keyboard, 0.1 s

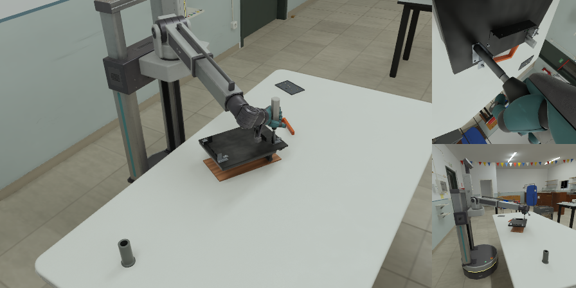R 256 904 1450, 98 18 10, -17 42 89, 0, tips 36 65 102, 19 31 74, 6 29 74, -8 26 70, -20 27 69. Base. Camera 1103, -3 57 82, 100 4 0

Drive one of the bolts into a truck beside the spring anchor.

> f1
